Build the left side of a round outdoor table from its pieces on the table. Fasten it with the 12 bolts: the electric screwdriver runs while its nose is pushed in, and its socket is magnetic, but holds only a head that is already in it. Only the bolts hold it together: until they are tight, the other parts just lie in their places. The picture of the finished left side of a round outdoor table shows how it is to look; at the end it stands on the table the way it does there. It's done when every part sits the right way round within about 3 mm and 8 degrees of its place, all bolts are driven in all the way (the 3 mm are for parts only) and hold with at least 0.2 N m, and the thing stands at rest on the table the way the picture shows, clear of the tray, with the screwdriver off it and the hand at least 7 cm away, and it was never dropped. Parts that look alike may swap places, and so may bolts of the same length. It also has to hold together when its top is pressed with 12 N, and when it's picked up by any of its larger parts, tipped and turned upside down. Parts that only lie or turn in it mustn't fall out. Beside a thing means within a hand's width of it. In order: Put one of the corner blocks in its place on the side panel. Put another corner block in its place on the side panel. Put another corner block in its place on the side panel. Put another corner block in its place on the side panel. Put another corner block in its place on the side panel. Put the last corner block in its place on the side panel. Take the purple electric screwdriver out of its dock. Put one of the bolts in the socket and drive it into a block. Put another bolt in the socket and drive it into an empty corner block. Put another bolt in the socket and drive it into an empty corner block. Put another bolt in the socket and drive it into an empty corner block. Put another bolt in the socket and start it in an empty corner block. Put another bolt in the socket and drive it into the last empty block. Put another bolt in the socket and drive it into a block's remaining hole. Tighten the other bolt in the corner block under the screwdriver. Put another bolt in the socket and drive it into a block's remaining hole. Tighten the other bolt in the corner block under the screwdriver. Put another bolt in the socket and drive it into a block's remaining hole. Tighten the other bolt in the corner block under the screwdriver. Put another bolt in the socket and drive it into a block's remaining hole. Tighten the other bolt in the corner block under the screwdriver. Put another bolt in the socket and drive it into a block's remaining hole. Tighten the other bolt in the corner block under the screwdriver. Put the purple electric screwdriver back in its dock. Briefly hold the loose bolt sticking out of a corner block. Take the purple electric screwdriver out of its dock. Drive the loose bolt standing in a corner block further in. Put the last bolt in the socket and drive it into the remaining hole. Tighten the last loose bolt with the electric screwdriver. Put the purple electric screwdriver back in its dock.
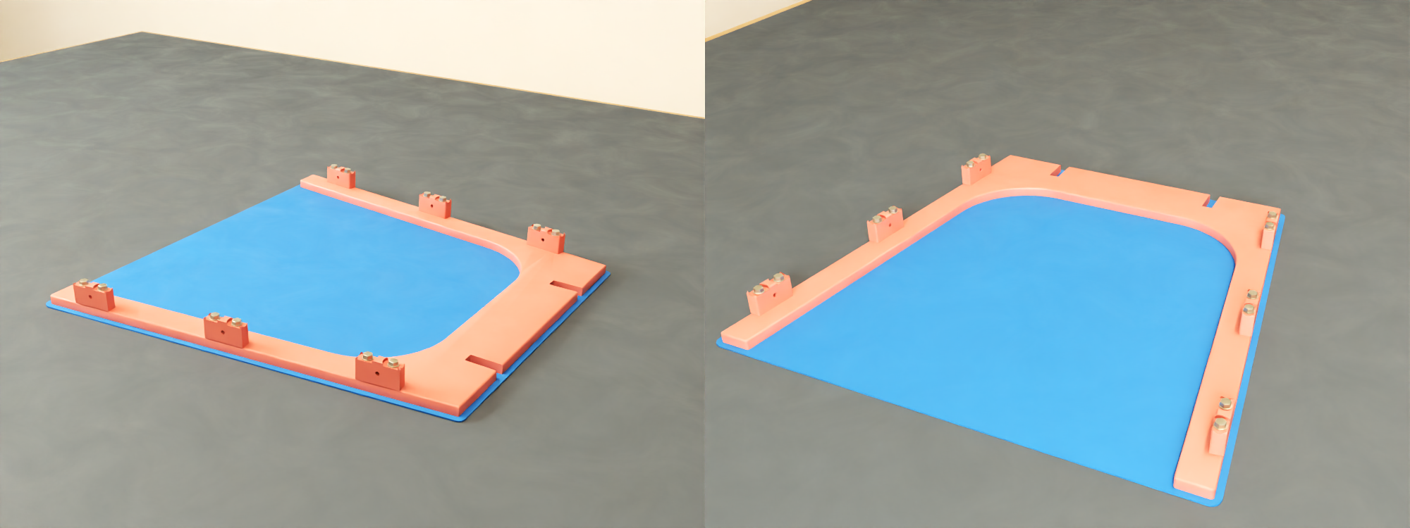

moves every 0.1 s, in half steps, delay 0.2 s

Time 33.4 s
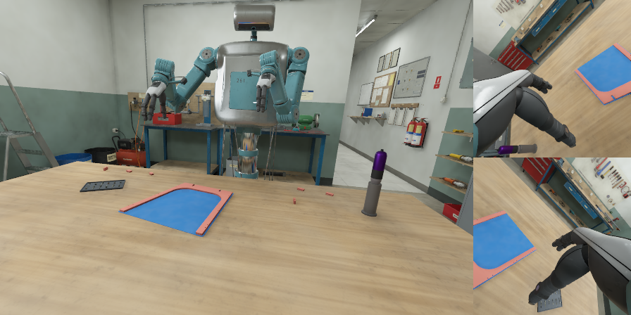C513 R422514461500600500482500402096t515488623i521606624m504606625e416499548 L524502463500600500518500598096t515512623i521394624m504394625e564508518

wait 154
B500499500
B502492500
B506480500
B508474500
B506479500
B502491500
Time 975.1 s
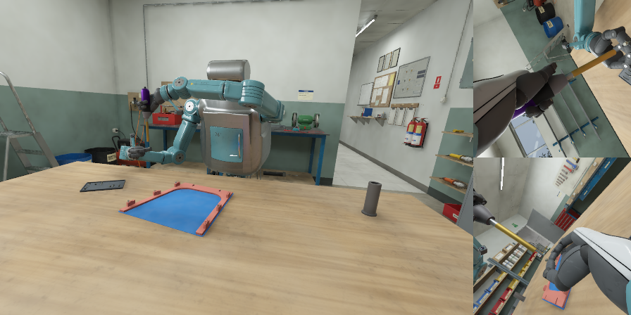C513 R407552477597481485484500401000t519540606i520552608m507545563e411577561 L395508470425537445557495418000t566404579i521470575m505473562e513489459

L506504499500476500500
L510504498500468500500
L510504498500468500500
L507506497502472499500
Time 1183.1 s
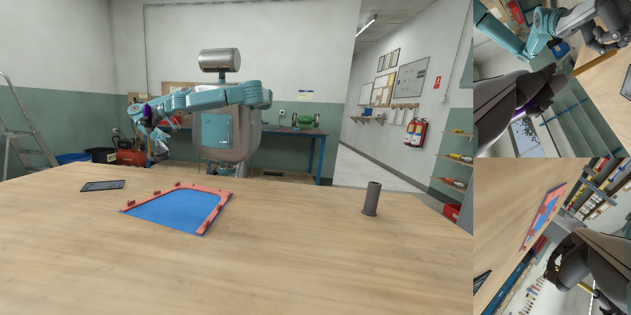C513 R407561475458519411591500457000t517540606i519552608m507545563e355518569 L395524471413536468534496406000t565404579i521471574m505473562e513488463

hold
hold
hold
hold
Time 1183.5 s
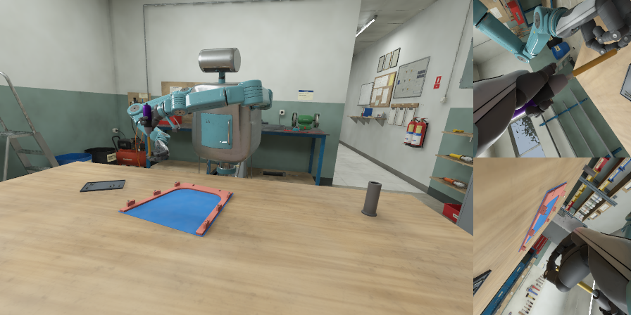C513 R407561475458519411591500457000t517540606i519552608m507545563e355518569 L394524471413536468534496406000t565404579i521471574m505473562e513488463

hold
L503500501
hold
L501502502
hold
L500498500
hold
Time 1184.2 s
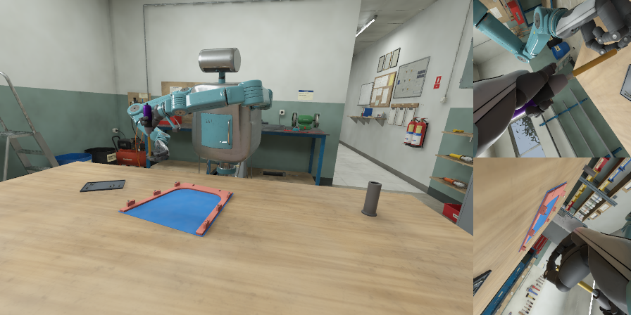C513 R407562475458519411591500457000t517540606i519552608m507545563e355518569 L395524471413536467534496406000t565404579i521471574m505473562e513488463

hold
hold
hold
hold
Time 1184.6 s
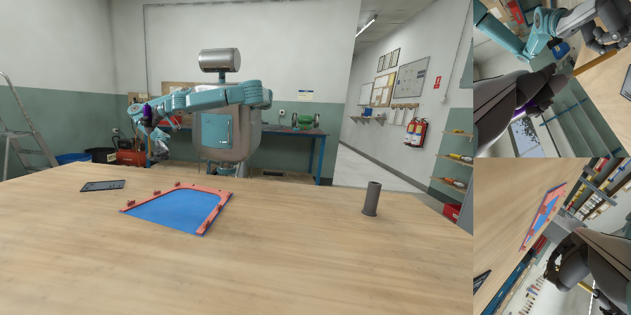C513 R407561475458519411591500457000t517540606i519552608m507545563e355518569 L395524471413536468534496406000t565404579i521471574m505473562e513488463

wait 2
L501500502
hold
L498502501
hold
L502498499
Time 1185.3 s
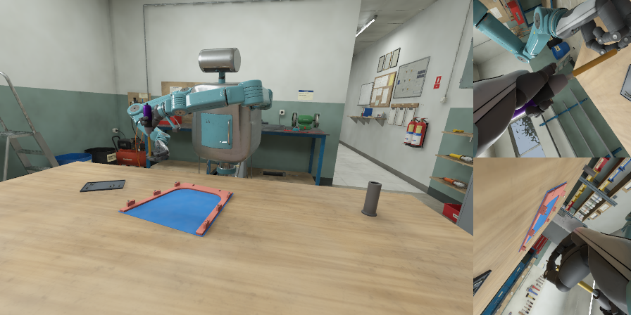C513 R407561475458519411591500457000t517540606i519552608m507545563e355518569 L395524471413536467534496406000t565404579i521471574m505473562e513488463

hold
hold
hold
hold
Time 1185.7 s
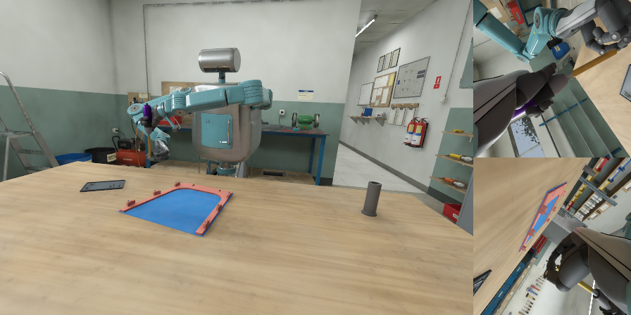C513 R407561475458519411591500457000t517540606i519552608m507545563e355518569 L395524471413537468534496406000t565404579i521471574m505473562e513488463

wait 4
L501498502
L501496502
hold
L500496500
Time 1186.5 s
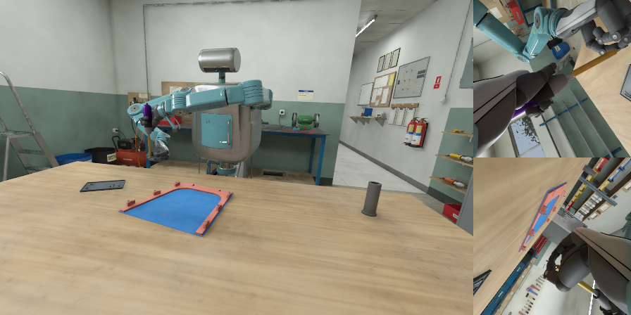C513 R407561475458519411591500457000t517540606i519552608m507545563e355518569 L395524471413536467534496406000t565404579i521471574m505473562e513488463

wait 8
L500496500
hold
hold
hold
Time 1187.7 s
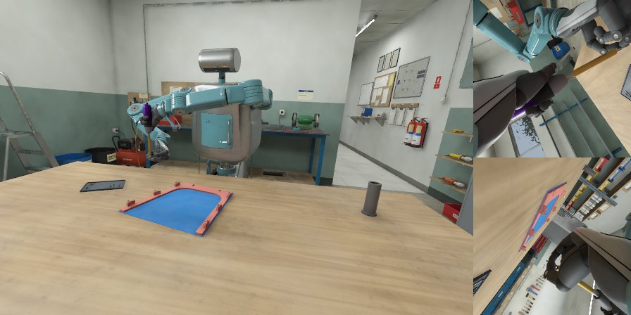C513 R407561475458519411591500457000t517540606i519552608m507545563e355518569 L395523471413536467534496406000t565404579i521471574m505473562e513488463

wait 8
L503500501499502498500
L503504501500506500500
L501506497500502500500
L500504496502492499500
L501500497501486497500
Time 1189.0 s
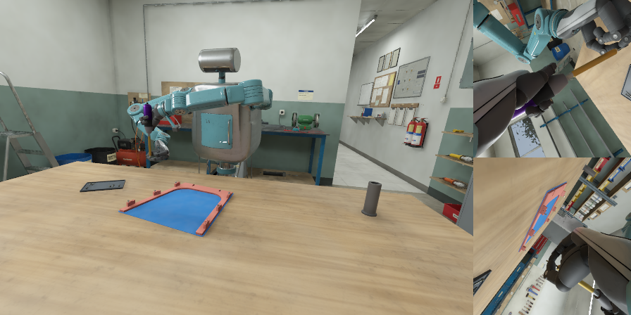C513 R407561475458519411591500457000t517540606i519552608m507545563e355518569 L395524471412536469531496405000t565404579i521471574m505473562e513489463

L504500498499486498500
L503498503500498500500
L500500504500512500500
L496500506500520500500
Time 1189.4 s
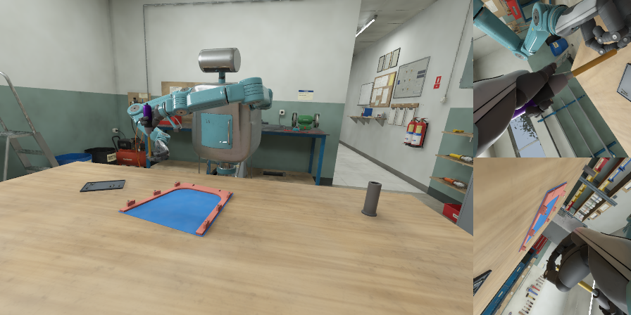C513 R407561475458519411591500457000t517540606i519552608m507545563e355518569 L395524471415536462539496408000t565404579i521471574m505473562e514486463

L497500508502524499500
L499498507502520499500
L499498503500514500500
L500498500500504500500
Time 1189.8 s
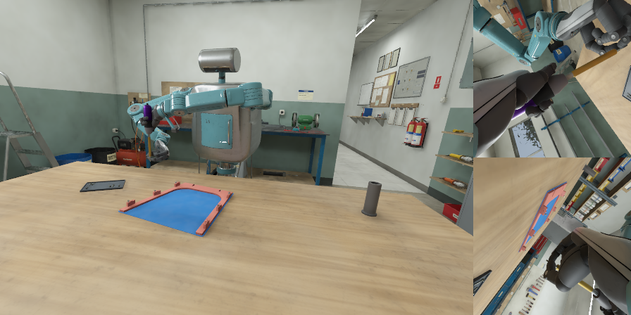C513 R407561475458519411591500457000t517540606i519552608m507545563e355518569 L395524472410536475525497403000t565404579i521471574m505473562e512492463

L501498497500492500500
Rt501505498 L502498499499490498500
hold
hold
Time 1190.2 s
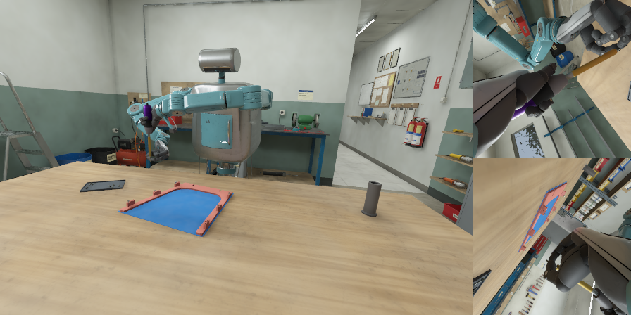C513 R407561474458519411591500457000t517540606i519552608m507545563e355518569 L395524472410536476525496403000t565404579i521471574m505473562e513491463

hold
L500498500
hold
hold
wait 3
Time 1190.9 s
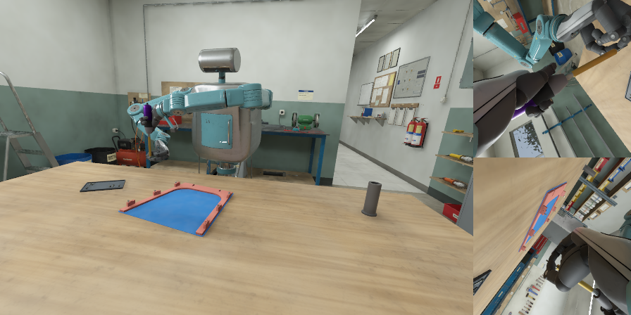C513 R407561475458519411591500457000t517540606i519552608m507545563e355518569 L395523472410536475526496403000t565404579i521471574m505473562e513491463

hold
hold
hold
L502496499
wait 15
L501496502
L501490502
L500484500
L500480500
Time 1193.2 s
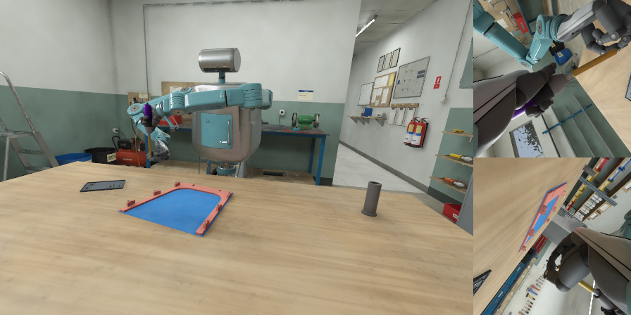C513 R407561475458519411591500457000t517540606i519552608m507545563e355518569 L395523472410536475526496403000t565404579i521471574m505473562e513490463

L500484500
hold
L500502500
L500506500
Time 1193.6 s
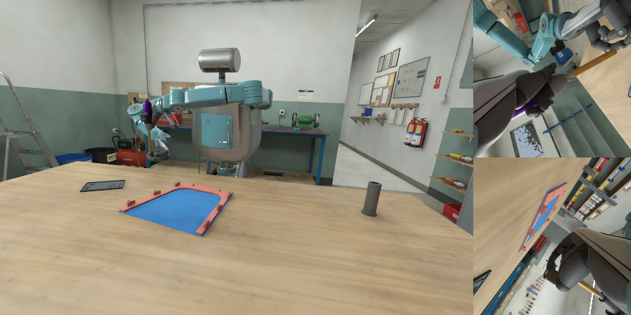C513 R407561475458519411591500457000t517540606i519552608m507545563e355518569 L395520472410536475526496403000t565404579i521471574m505473562e513488463

L502506499
L502504499
hold
hold
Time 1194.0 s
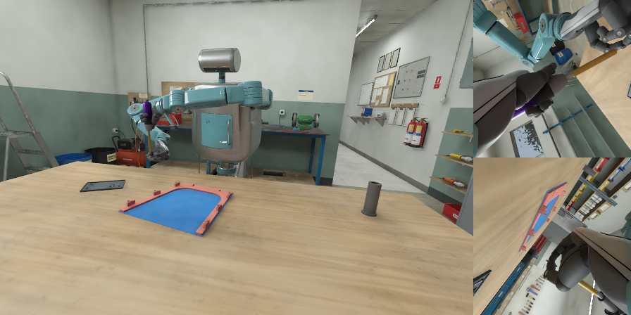C513 R407561475458519411591500457000t517540606i519552608m507545563e355518569 L395521472410536475526496403000t565404579i521471574m505473562e513489463

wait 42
L499500503
hold
L499504503
L501506502
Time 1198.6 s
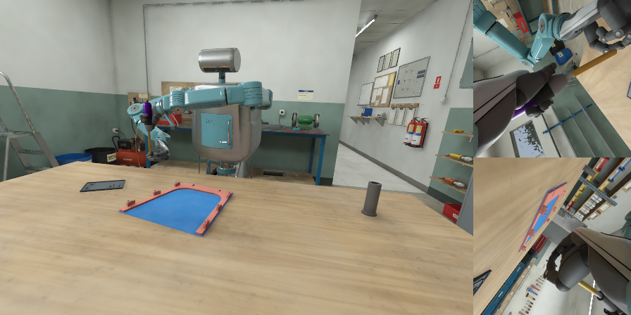C513 R407561475458519411591500457000t517540606i519552608m507545563e355518569 L395521472410536475526496403000t565404579i521471574m505473562e513489463

hold
L500502500
L500502500
L500502500
